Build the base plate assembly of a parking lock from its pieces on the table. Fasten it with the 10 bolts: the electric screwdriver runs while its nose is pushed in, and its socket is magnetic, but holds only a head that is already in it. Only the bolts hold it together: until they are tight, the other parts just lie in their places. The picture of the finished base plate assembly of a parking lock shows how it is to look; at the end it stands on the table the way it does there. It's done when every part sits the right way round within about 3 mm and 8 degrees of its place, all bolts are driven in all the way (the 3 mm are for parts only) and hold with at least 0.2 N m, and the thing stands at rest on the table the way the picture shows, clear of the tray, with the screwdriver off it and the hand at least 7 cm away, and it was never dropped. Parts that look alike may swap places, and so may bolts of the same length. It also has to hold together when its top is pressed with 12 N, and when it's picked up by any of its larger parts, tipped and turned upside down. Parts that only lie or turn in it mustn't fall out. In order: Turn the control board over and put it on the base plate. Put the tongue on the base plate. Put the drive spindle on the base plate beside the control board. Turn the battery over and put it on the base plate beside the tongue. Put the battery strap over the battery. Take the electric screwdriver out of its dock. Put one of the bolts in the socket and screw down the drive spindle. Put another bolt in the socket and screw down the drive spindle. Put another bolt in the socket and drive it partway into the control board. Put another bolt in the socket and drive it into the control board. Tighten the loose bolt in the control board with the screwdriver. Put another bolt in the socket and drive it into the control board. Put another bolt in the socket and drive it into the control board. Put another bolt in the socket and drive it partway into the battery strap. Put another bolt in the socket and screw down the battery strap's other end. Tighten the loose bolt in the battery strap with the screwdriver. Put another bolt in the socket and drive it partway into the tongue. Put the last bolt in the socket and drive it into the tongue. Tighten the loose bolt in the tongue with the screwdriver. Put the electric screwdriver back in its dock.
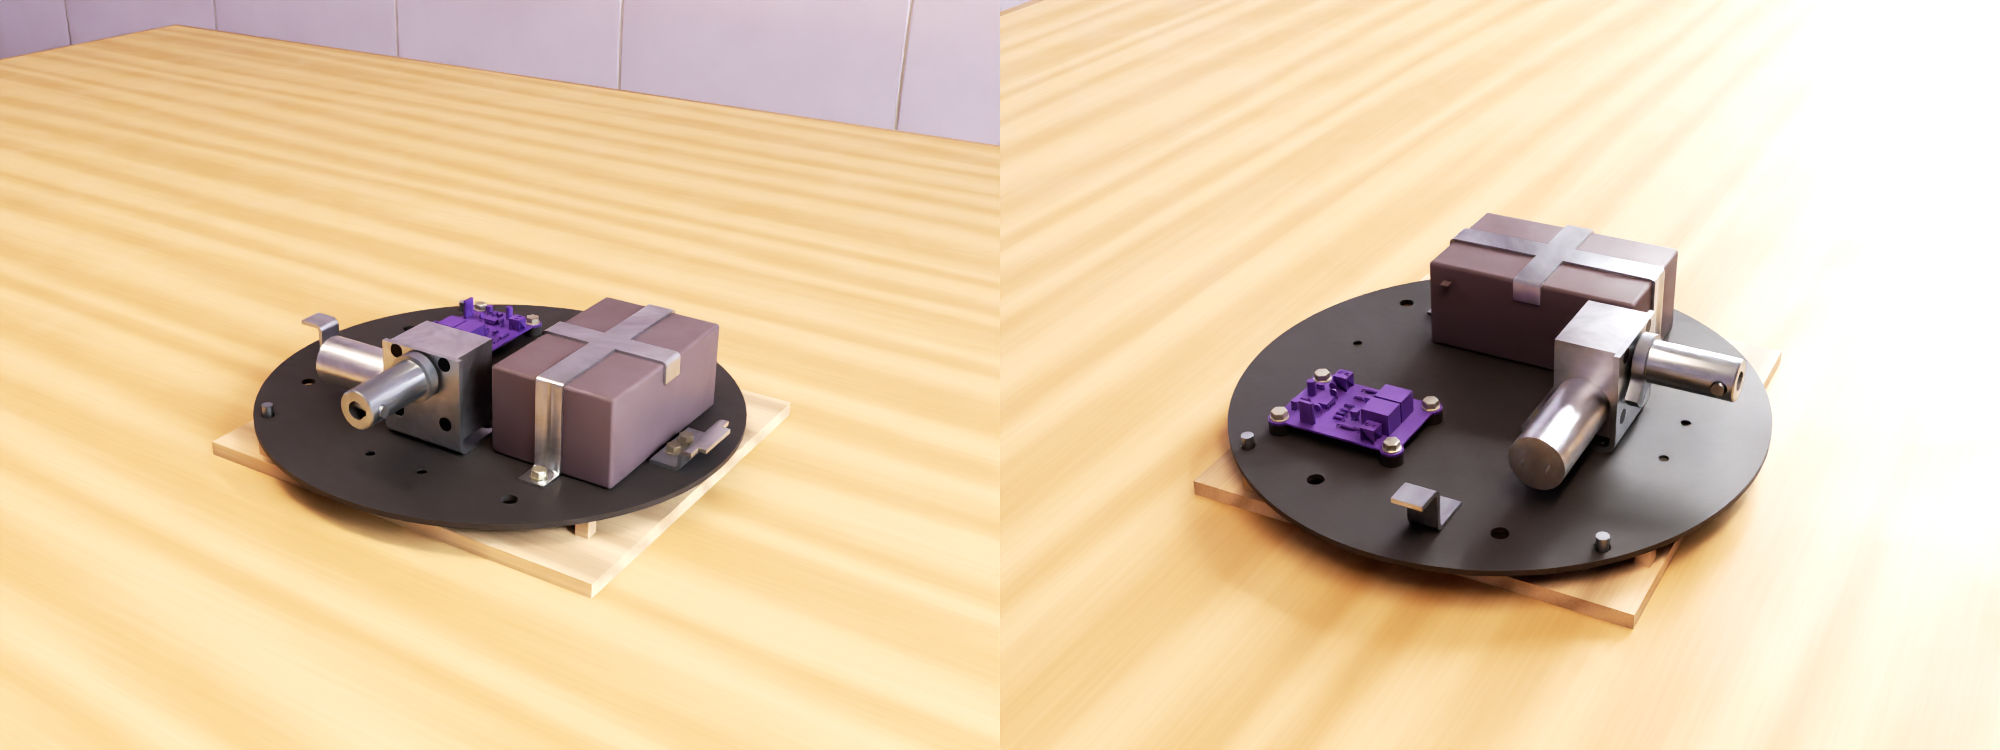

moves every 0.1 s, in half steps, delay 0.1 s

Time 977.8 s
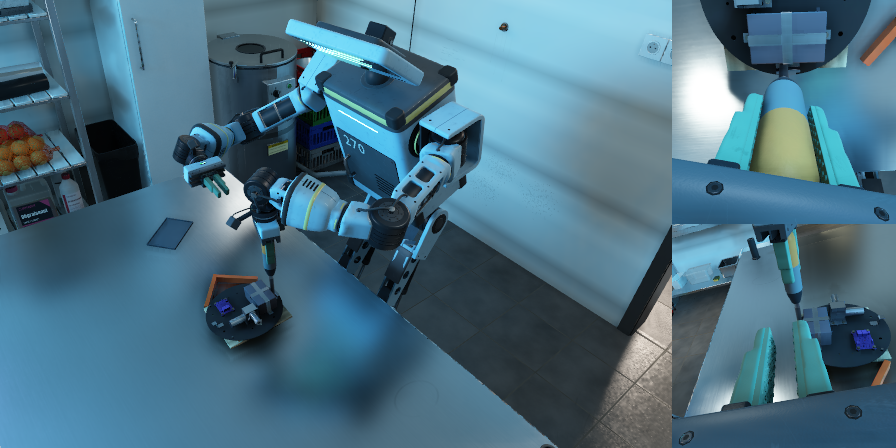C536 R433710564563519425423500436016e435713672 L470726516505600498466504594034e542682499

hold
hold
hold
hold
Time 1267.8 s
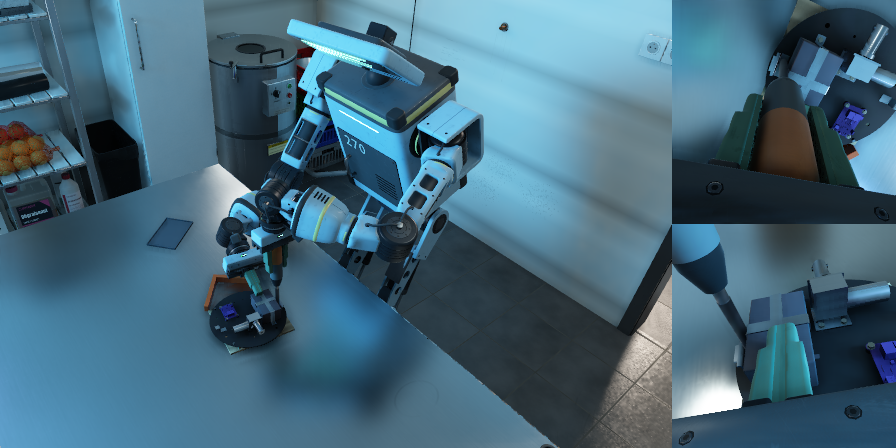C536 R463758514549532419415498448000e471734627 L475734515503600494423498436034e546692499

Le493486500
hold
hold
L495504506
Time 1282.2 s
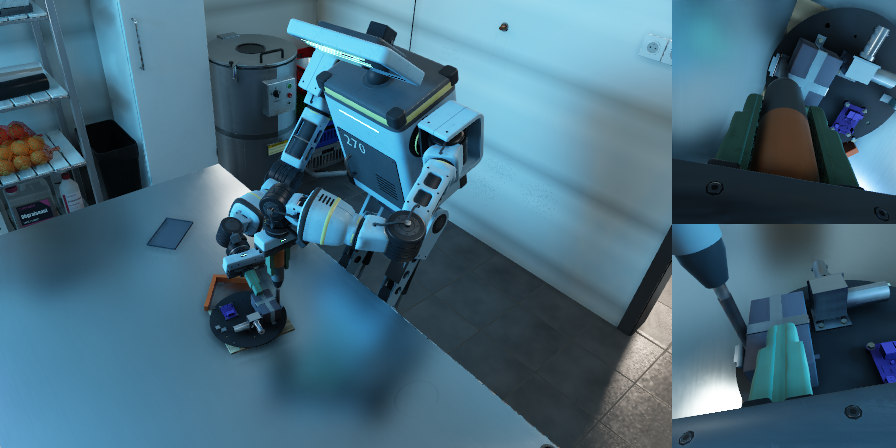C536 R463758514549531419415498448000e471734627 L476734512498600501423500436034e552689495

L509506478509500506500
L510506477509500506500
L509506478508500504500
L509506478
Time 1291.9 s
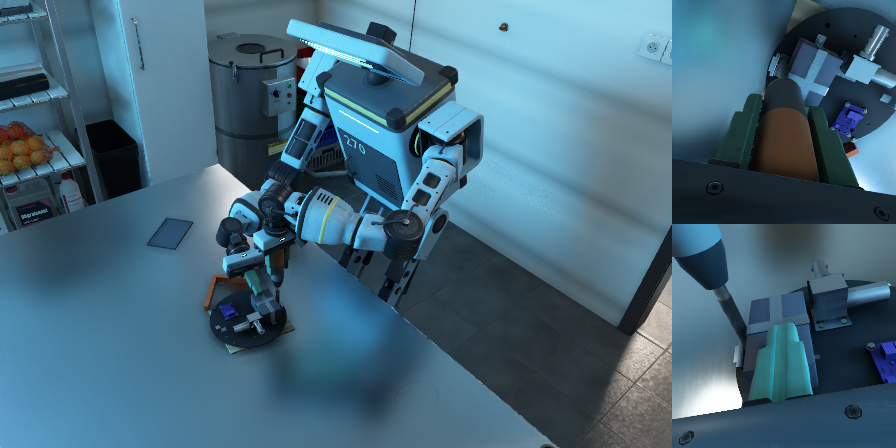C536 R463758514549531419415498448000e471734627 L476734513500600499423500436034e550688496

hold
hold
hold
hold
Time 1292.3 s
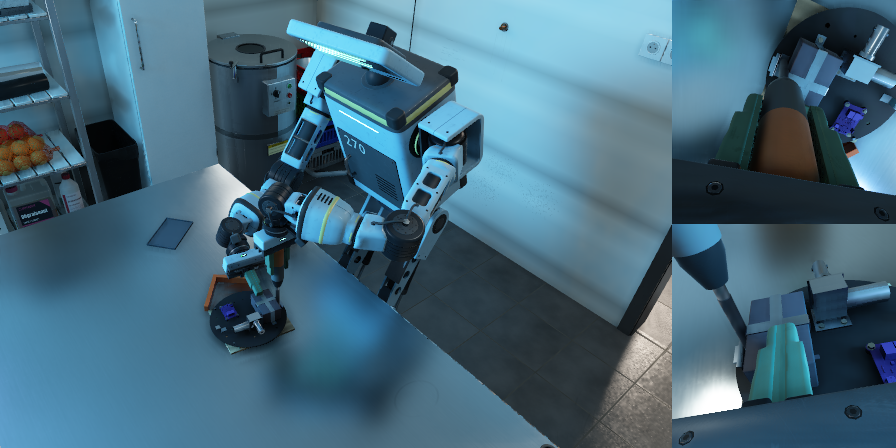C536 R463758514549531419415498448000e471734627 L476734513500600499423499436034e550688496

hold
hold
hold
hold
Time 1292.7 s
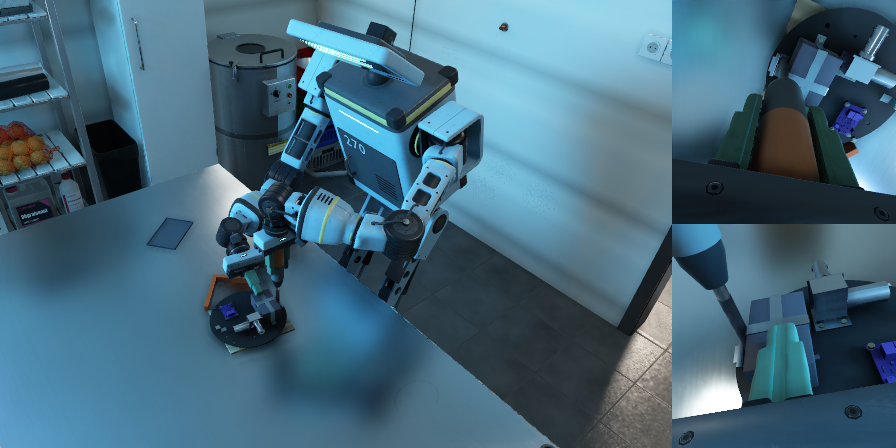C536 R463758514549531419415498448000e471734627 L476734513500600499423499436034e550688496

hold
hold
hold
hold
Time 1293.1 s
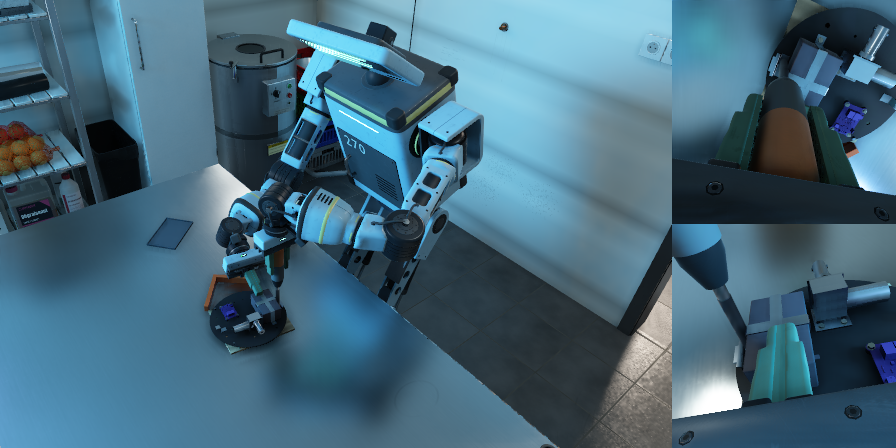C536 R463758514549531419415498448000e471734627 L476734513500600499423499436034e550688496

hold
hold
hold
hold
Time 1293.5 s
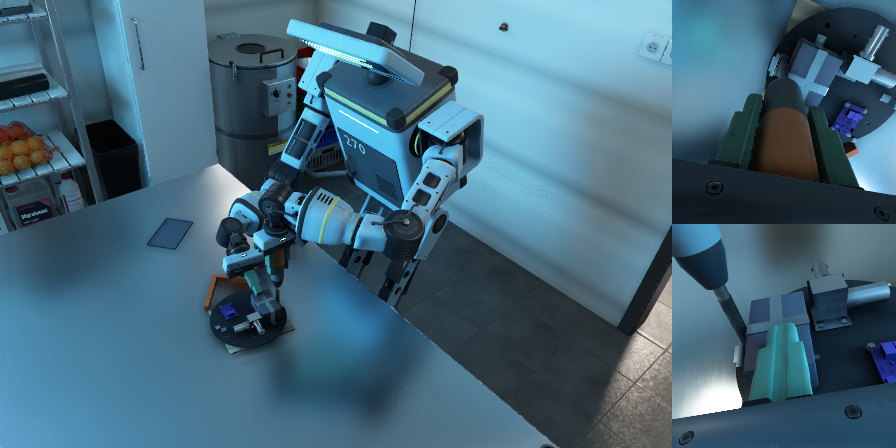C536 R463758514549531419415498448000e471734627 L476734513500600499423499436034e550688496

hold
hold
hold
hold
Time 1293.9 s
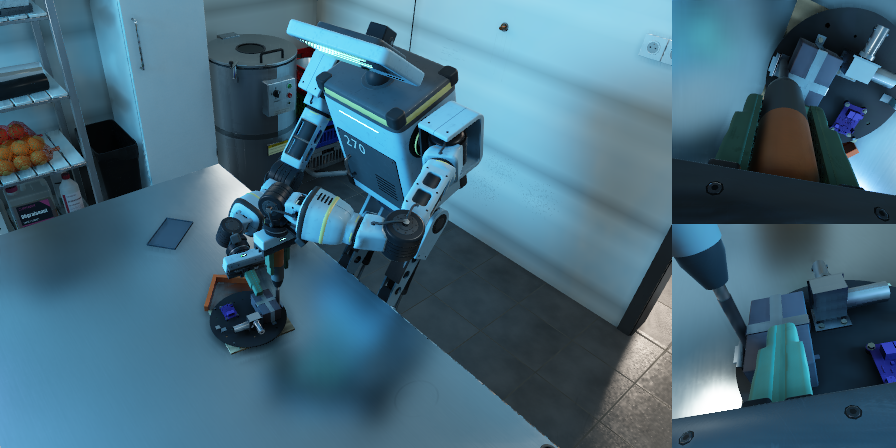C536 R463758514549531419415498448000e471734627 L476734513500600499423499436034e550688496

hold
hold
hold
hold
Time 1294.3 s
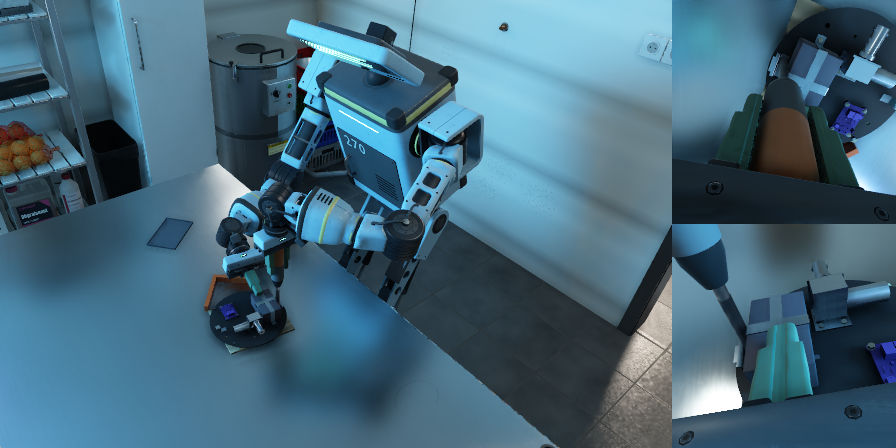C536 R463758514549531419415498448000e471734627 L476734513500600499423499436034e550688496

hold
hold
hold
hold
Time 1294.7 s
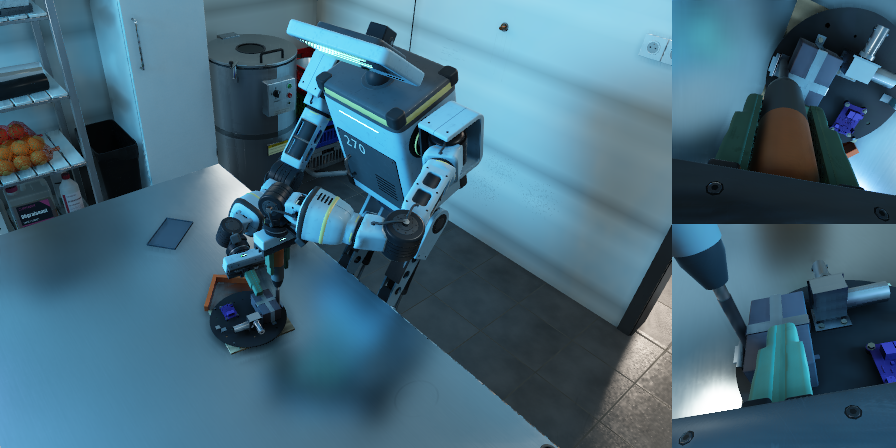C536 R463758514549531419415498448000e471734627 L476734513500600499423499436034e550688496

hold
hold
hold
hold
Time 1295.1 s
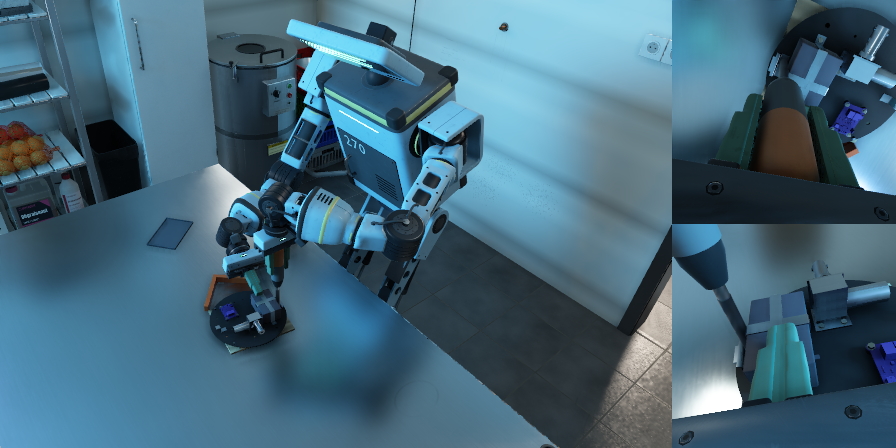C536 R463758514549531419415498448000e471734627 L476734513500600499423499436034e550688496

hold
R502554509
R502550509
R502546509
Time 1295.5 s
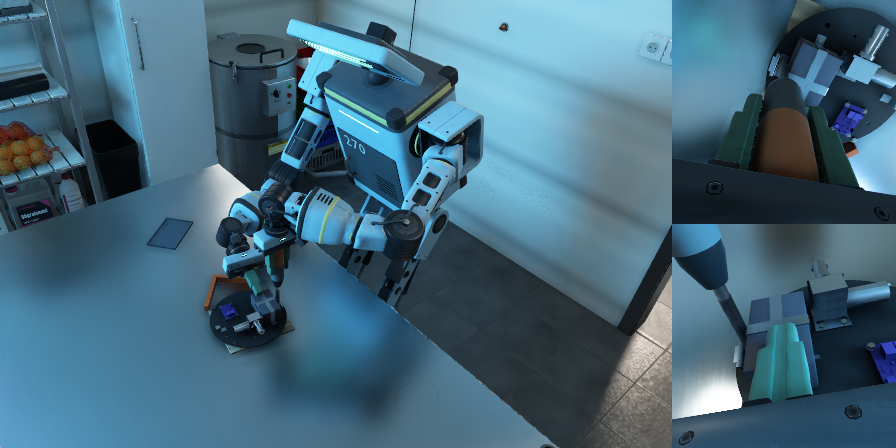C536 R463758514549531419415498448000e471734627 L476734513500600499423499436034e550688496

R502538509 L498502497502500499500
R500530510 L498504497
R500522510 L499504498
R500512510
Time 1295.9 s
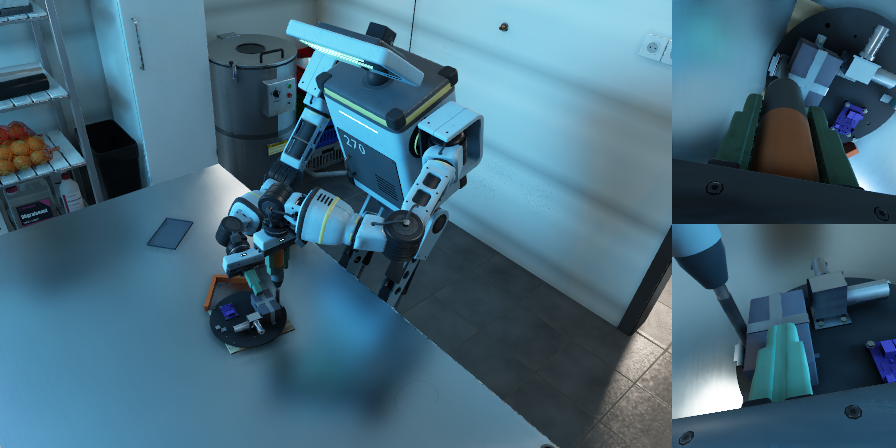C536 R463758515549533419415499448000e470734627 L476734513500600500423500436034e550688496

R498504511
R497498512
R497494510
R496494508
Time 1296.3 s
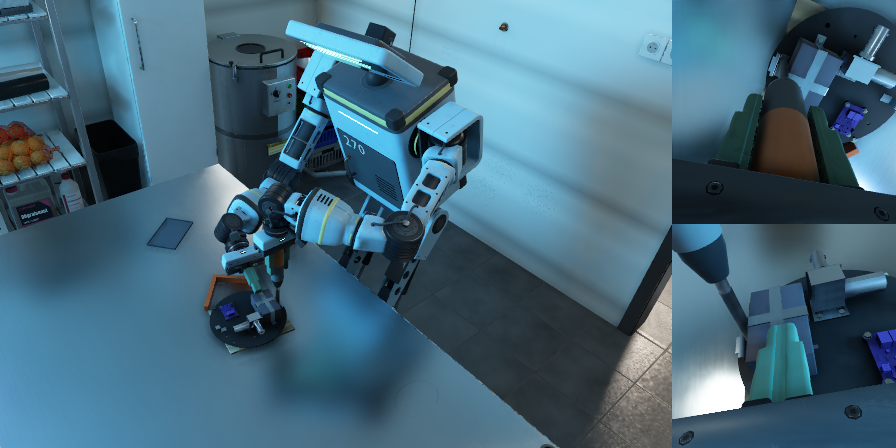C536 R462757517548537420415499448000e469735629 L476734513500600500423500436034e550688496

hold
R498502501
hold
hold
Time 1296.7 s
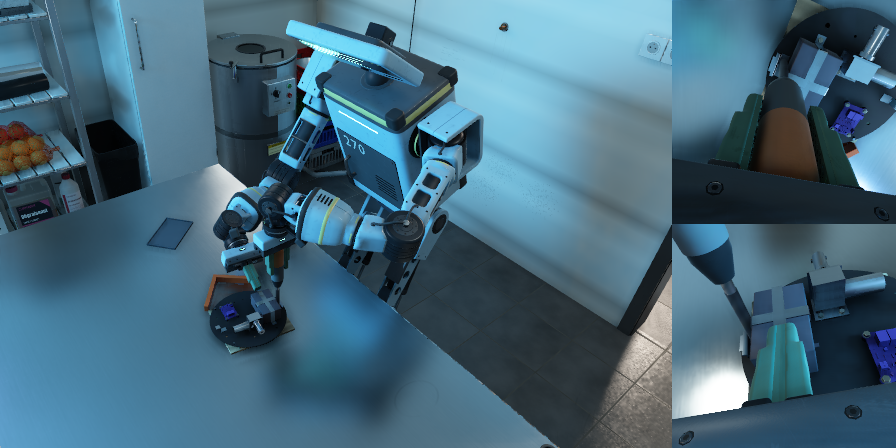C536 R461756518548537421415500448000e469735630 L476734513500600500423500436034e550688496

hold
hold
hold
hold
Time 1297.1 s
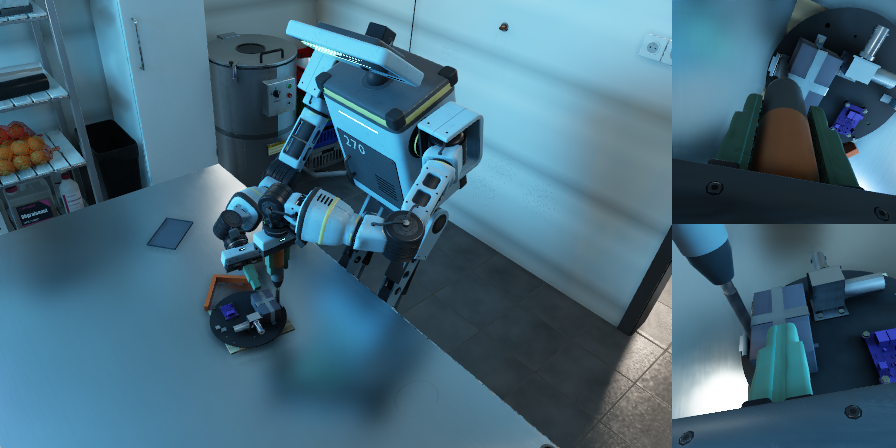C536 R461756517548537421415500448000e469735630 L476734513500600500423500436034e550688496

hold
hold
hold
hold
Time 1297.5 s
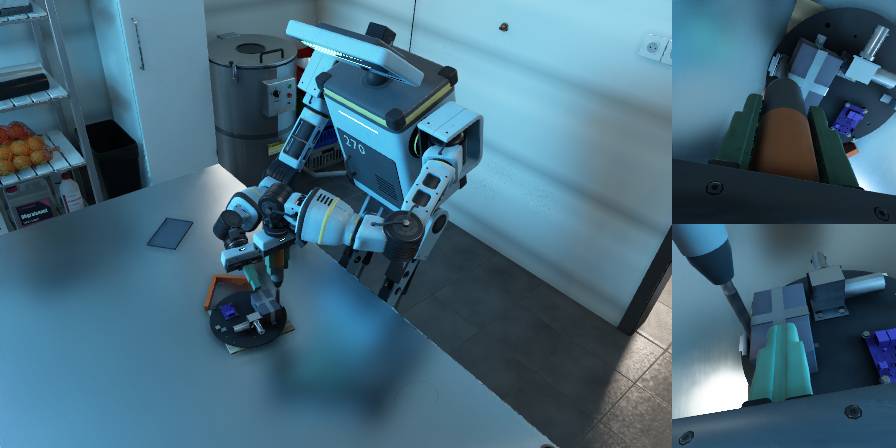C536 R461756517548537421415500448000e469735630 L476734513500600500423500436034e550688496

hold
hold
hold
hold
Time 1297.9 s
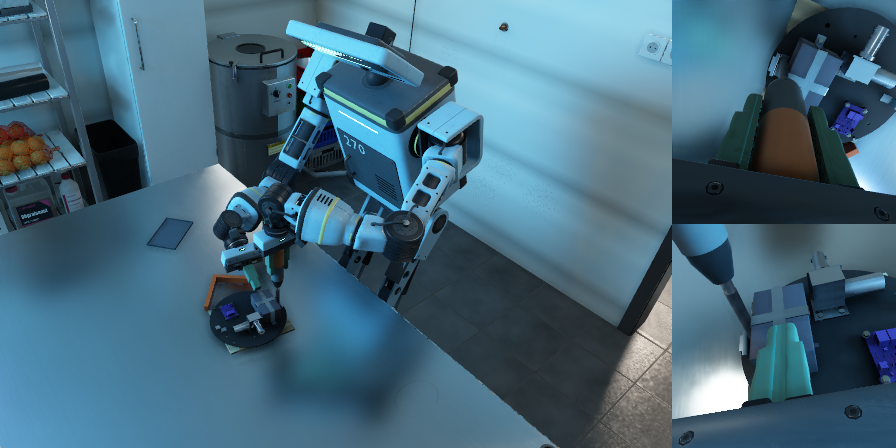C536 R461756518548537421415500448000e469735630 L476734513500600500423500436034e550688496

hold
hold
hold
hold
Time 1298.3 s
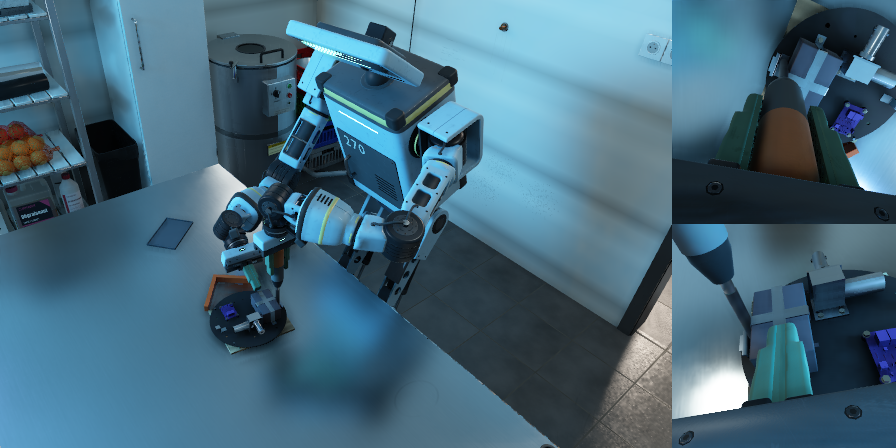C536 R461756518548537421415500448000e469735630 L476734513500600500423500436034e550688496

hold
hold
hold
hold
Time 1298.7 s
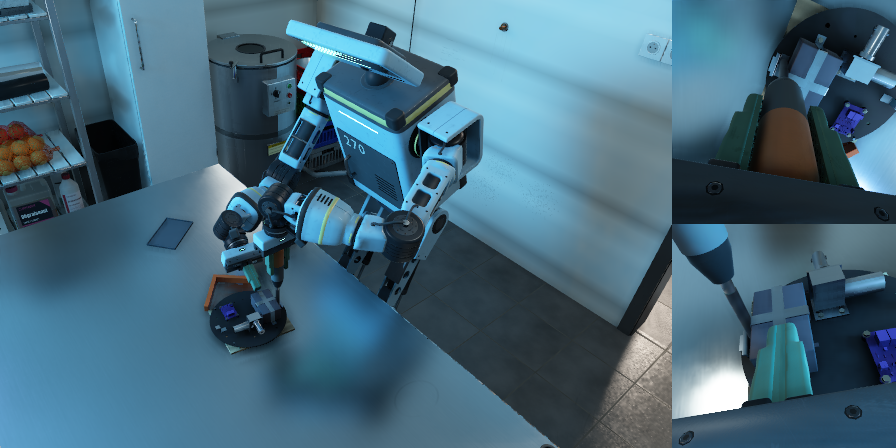C536 R461756518549537421415500448000e469735630 L476734513500600500423500436034e550688496

hold
hold
hold
hold
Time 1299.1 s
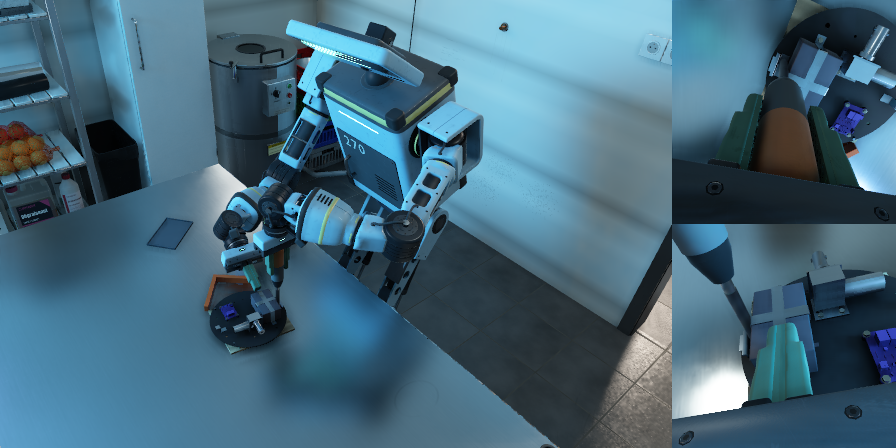C536 R461756518549537421415500448000e469735630 L476734513500600500423500436034e550688496

hold
hold
hold
hold
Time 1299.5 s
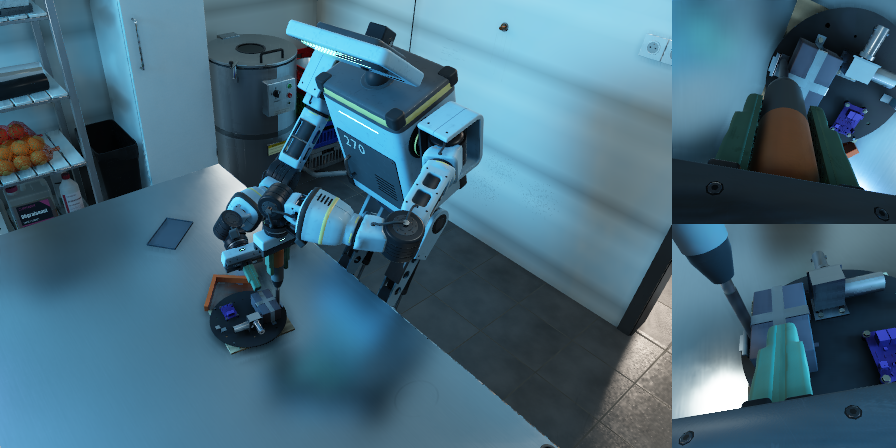C536 R461756518549537421415500448000e469735630 L476734513500600500423500436034e550688496

hold
hold
hold
hold
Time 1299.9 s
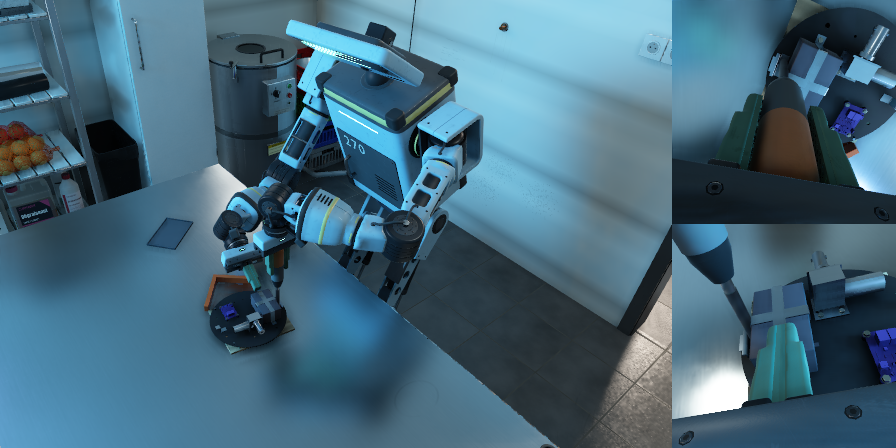C536 R461756518549537421415500448000e469735630 L476734513500600500423500436034e550688496

hold
hold
hold
hold
